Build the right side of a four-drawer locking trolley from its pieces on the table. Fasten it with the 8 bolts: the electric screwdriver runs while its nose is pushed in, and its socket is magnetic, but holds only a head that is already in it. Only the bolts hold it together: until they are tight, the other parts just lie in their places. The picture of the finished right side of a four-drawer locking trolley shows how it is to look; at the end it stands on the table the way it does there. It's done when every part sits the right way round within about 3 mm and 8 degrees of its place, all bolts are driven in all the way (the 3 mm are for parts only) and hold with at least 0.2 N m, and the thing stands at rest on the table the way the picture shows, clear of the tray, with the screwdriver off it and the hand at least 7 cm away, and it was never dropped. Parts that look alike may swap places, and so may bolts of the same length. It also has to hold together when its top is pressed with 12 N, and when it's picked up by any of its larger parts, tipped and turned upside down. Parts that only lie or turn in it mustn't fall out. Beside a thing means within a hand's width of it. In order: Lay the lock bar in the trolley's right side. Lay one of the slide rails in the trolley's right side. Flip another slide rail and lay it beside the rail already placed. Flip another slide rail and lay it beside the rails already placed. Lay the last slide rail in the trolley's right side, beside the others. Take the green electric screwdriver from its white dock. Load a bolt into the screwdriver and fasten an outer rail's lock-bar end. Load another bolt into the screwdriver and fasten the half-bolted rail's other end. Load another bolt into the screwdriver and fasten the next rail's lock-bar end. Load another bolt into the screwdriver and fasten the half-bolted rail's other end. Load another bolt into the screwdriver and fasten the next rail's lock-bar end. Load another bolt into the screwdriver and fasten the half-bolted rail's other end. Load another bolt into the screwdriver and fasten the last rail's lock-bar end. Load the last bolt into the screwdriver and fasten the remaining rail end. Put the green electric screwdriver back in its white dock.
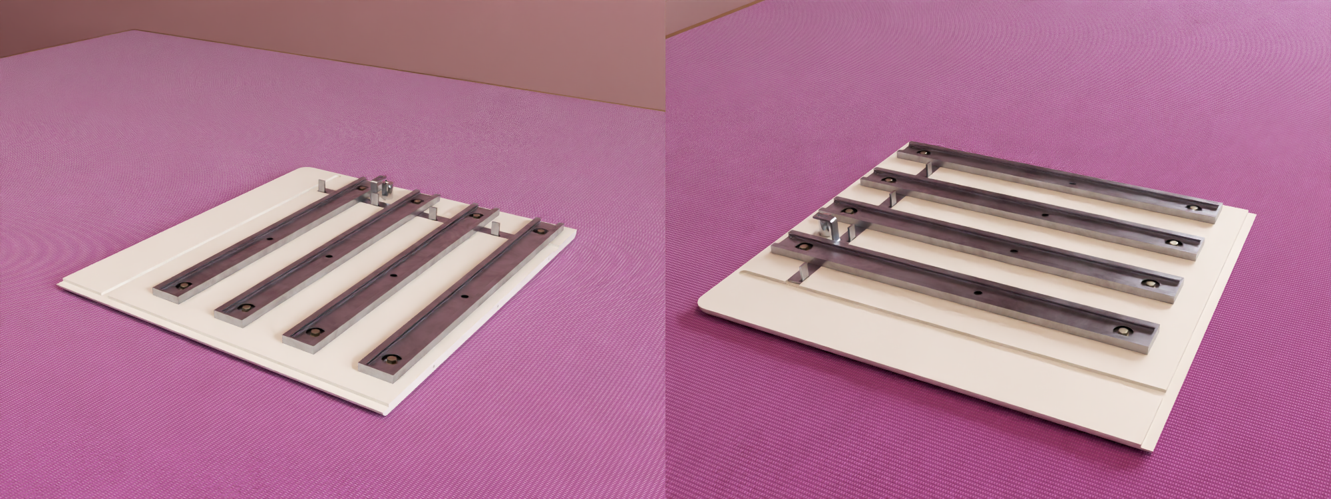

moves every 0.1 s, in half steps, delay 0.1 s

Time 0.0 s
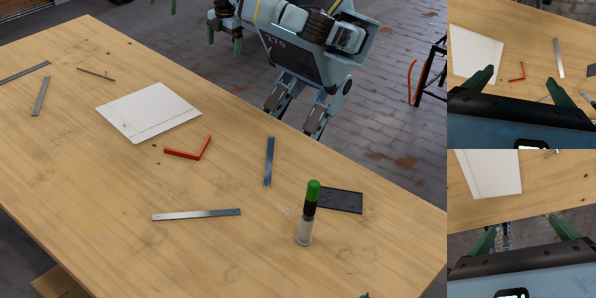C540 R448740743500600500428500569110e470692816 L506739667500600500573500431110e575700638

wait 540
B502499500
B506495500
B513490500
B521484500
B528479500
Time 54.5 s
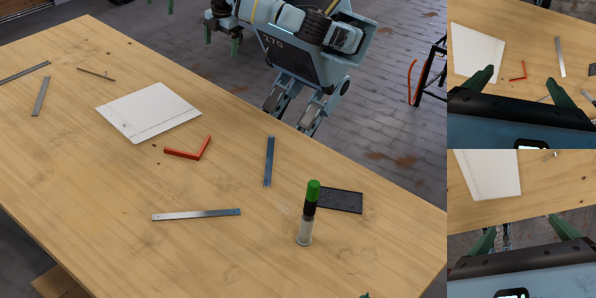C540 R442739742500600500428500569110e463692815 L500739666500600500573500431110e569700637

B533474500
B538470500
B542467500
B545466500
B547464500
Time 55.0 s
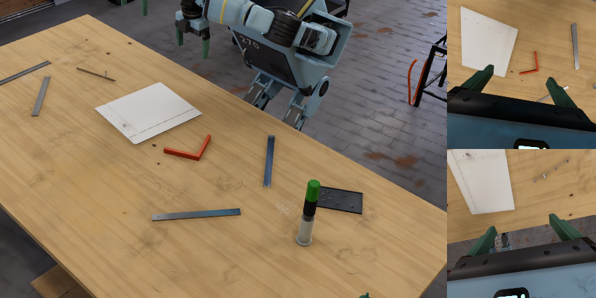C540 R415740738500600500428500569110e437692811 L474739662500600500573500431110e543700633

B548464500
B547464499
B546465499
B543467500
B539469500
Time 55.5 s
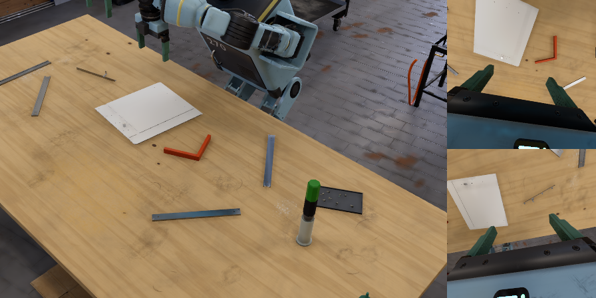C540 R384740733501600500428500569110e406692806 L442739657500600500573500431110e512700628

B535473500
B530477500
B523482500
B516487500
B509493500
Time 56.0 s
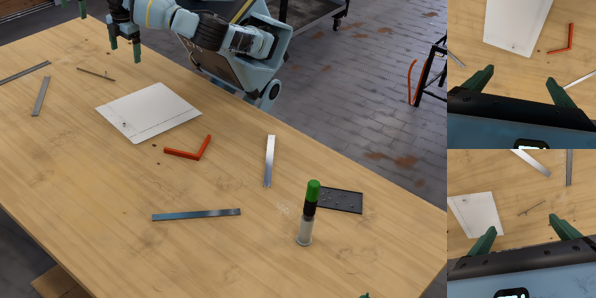C540 R365740730501600500428500569110e388692803 L423740654500600501573500431110e493700625

hold
hold
hold
hold
hold
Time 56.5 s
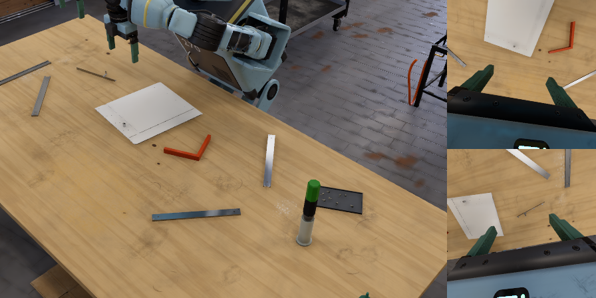C540 R365740730500600500428500569110e387692803 L423739654500600500573500431110e492700625

hold
hold
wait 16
R498500504
R498500508500498500500
R497502514500496500500e505502512
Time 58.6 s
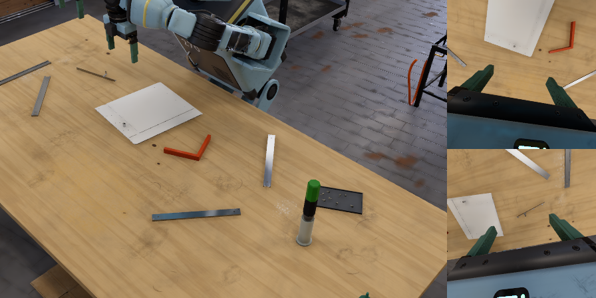C540 R365740730500600500428500569110e387693804 L423739654500600501573500431110e492700625

R496502520500496500500
R496502525499494502500e509506521
R494504528501492503500
R494504533502492501500e511508526
R494508537500490500500e514510530
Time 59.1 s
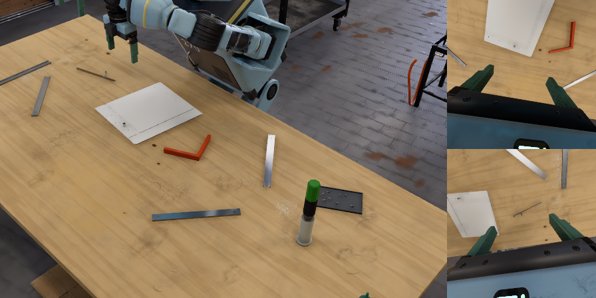C540 R363740736499600500424499565110e389695810 L423739654500600501573500431110e492700625

R496510541500488500500e513514534
R498512542500486500500e513520534
R499514540498484499500e513522534
R499518540498482499500e511528535
R502522539499480497500e511530535
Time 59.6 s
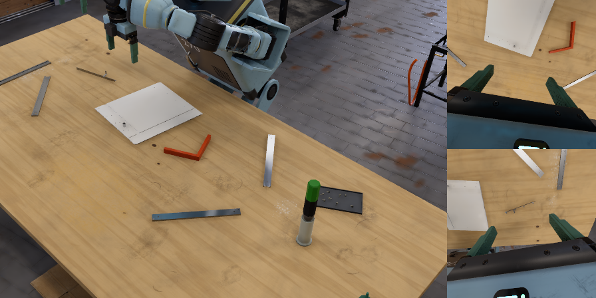C540 R362744747500600499416501555110e392701819 L423739654500600501573500431110e492700625

R505526537499478497500e510534532
R507528533499476497500e508536532
R510530528497472496500
R513532523496470495500e504542527
R513534518497468496500
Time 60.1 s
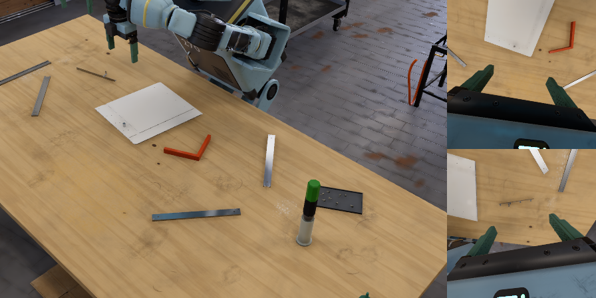C540 R364751756503600497406504534110e394712828 L423739654500600501573500431110e492700625

R516534513497466496500e500542518
R517534507496462498500e492550514
R516534500496460498500e491550509
R519532494496460498500e489546503
R521532491496458498500e487544500
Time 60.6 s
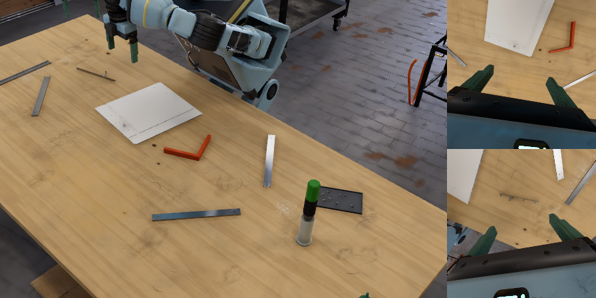C540 R368761758507600495400507500110e393724831 L423740654500600501573500431110e492701625

R521526486496458500500e484540496
R520526484497458501500e481536492
R518522483496456503500e482532488
R518520480498456504500
R518518480498458504500e480524482
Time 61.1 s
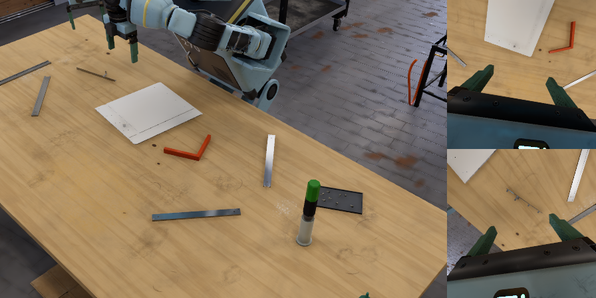C540 R374767754509599494409506460110e388733829 L423739654500600501573500431110e492700625

R518514480500460504500
R517510482500462504500
R516510483500464504500
R513508484502466505500
R510506485502468505500
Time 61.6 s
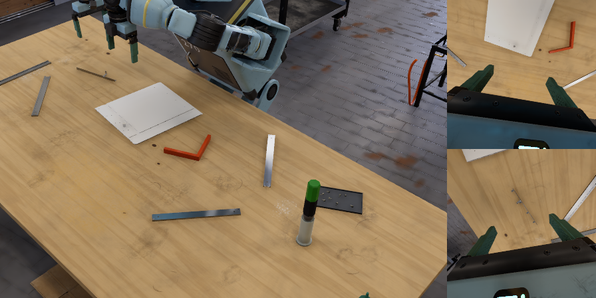C540 R378771749506600497429502430110e383737824 L423739654500600500573500431110e492701625

R509504487502472505500
R510502490502474505500
R508502493502478505500
R506502494501482503500e493496492
R504502493501486503500
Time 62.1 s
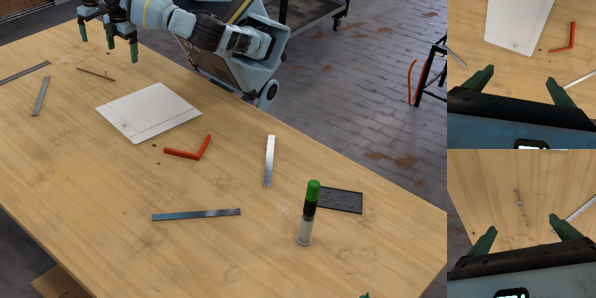C540 R381772746501600500448501415110e380738820 L423739654500600500573500431110e492700625

R503502495501490503500
R504502497502494501500
R501498498500496500500
hold
hold
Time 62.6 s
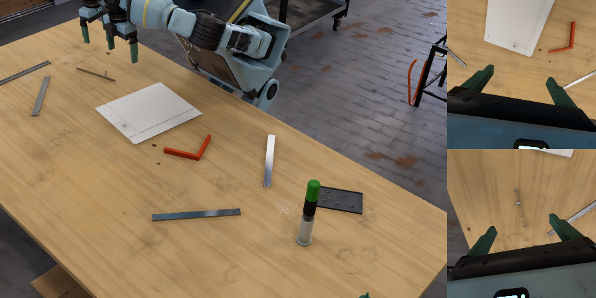C540 R381772745500600500454500411110e379738819 L423740654500600501573500431110e492700625

hold
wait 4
R500502500500500500495
R499508502
R501518503500500500485
R502538501
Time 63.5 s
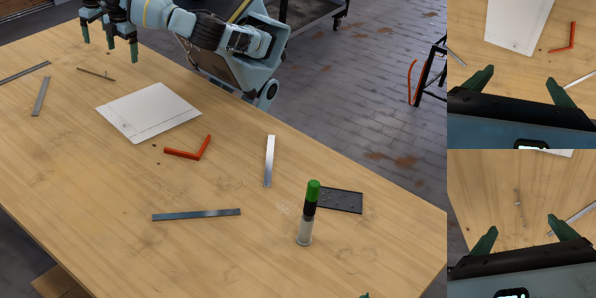C540 R381774745500600500454500411091e380738820 L423739654500600500573500431110e492700625

R502560501500500500477
R500580500
R498592499500500500480
R498588499
R497572501
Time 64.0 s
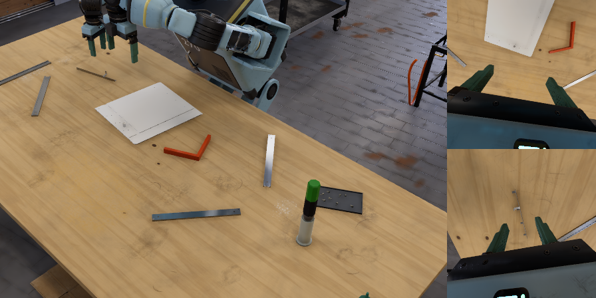C540 R381795745501600501454501411056e382739822 L423739654500600501573500431110e492700625

R500560500
R500554500
R500548500
R502542501
R502530501
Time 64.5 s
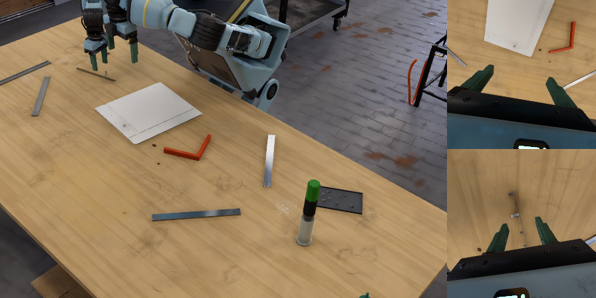C540 R381809745501600500454501411056e381741821 L423739654500600500573500431110e492700625

R500516500
hold
R500502500
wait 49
R502506501
R506514501
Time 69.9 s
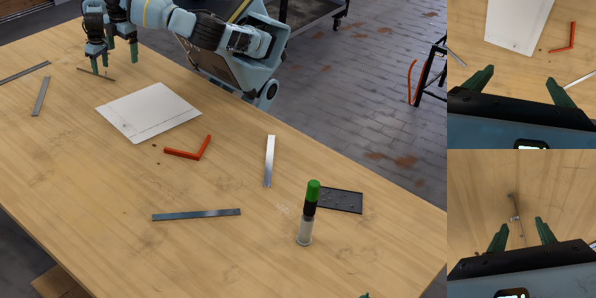C540 R381811745500600500454500411056e381742821 L423739654500600500573500431110e492700625

R506524501502500501500
R502528501
R500530500
R500530500
R499520497
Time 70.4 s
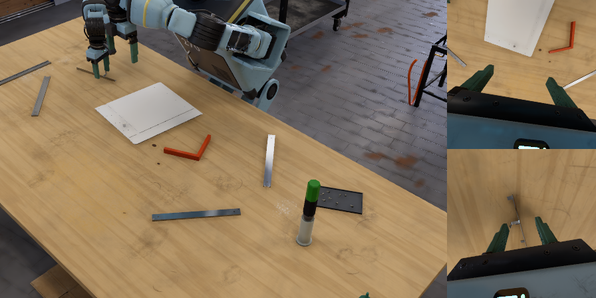C540 R382818745500600501454501411056e380744820 L423739654500600500573500431110e492700625

R498506495
R497496494
R495494493
R495494493
R498492492
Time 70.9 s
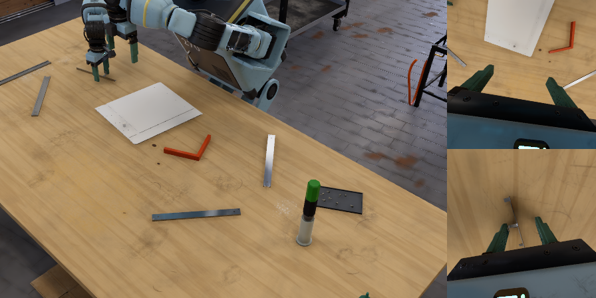C540 R381819744500600501454501411056e379746819 L423739654500600500573500431110e492700625

R498492492
R497492494
R497492494
R497490494
R494484494
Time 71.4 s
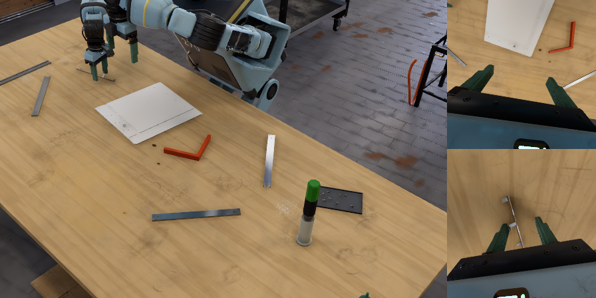C540 R381817742500600501454501411056e378747817 L423739654500600500573500431110e492700625

R493480496500500500503
R486480509
R473486524500500500496
R462490537
R457492543500500500495
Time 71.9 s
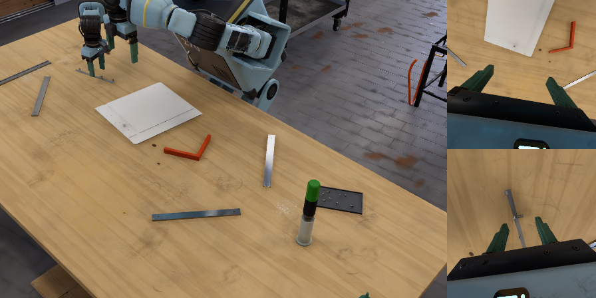C540 R376812745500600501454501411056e381742821 L423739654500600501573500431110e492700625

R460492540500500500505
R470494531
R482496520
R491498513
hold
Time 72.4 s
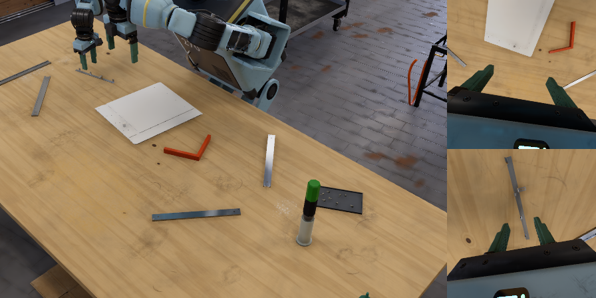C540 R368811753500600501454501411051e385736826 L423739654500600501573500431110e492700625

hold
R500500500
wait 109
R500502500500500500495
R500506500
R500512500500502500487
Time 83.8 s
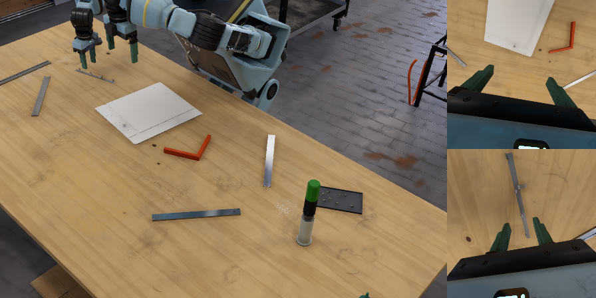C540 R368811753500600501454501411046e385736826 L423739654500600500573500431110e492700625

R500520500
R503524499498500499487
R503526499
R503524499500500500495
R500518500
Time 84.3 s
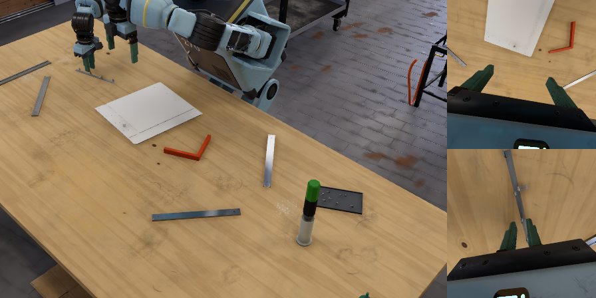C540 R368817753501600500453501411015e384738825 L423739654500600500573500431110e492700625

R500514500
R500512500
R502512501
R500510500
R501508498
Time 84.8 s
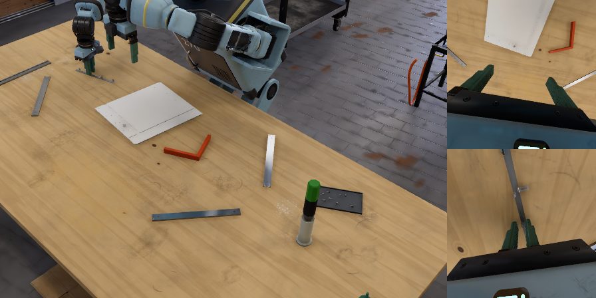C540 R368821753500600501453501412015e383739824 L423739654500600500573500431110e492700625

hold
R500500500
R500498500499500502484
hold
hold
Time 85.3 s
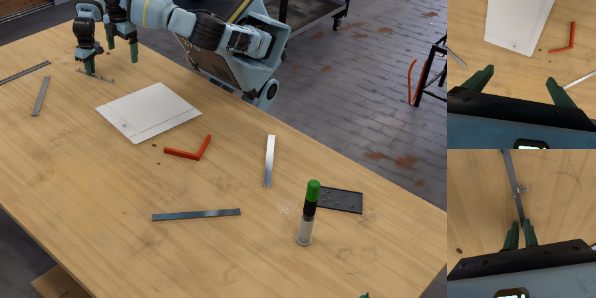C540 R368821753500600500453500412001e383739824 L423739654500600500573500431110e492700625

hold
hold
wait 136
R500498500
R500490500
R501476498
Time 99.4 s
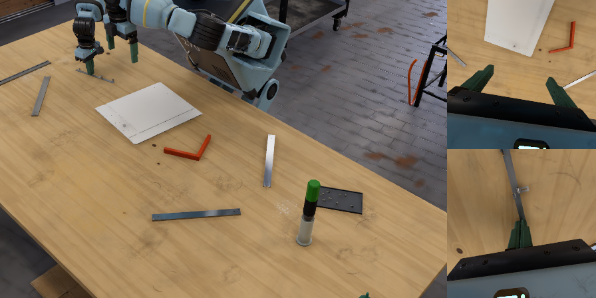C540 R368820753500600500453500412000e383738824 L423739654500600500573500431110e492700625

R506456489500502500500
R512442477500504500500
R525440452497508501500
R537444431497510501500
R543454414496512503500e455552440
